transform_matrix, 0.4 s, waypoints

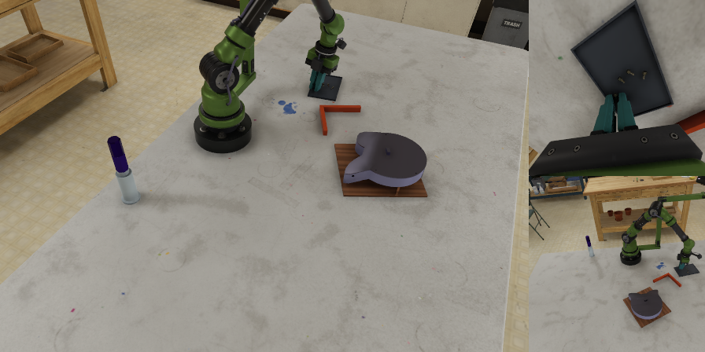R 154 355 18, -12 -6 -99, 98 -16 -11, 10. Camera 542 -841 811, -31 64 -70, 90 44 1
matrix: 0.148 0.981 -0.124 0.154 0.986 -0.157 -0.060 0.355 -0.079 -0.113 -0.990 0.018; gripper: 0.010

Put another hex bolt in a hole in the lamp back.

matrix: 0.148 0.981 -0.125 0.154 0.986 -0.157 -0.065 0.354 -0.083 -0.113 -0.990 0.020; gripper: 0.006
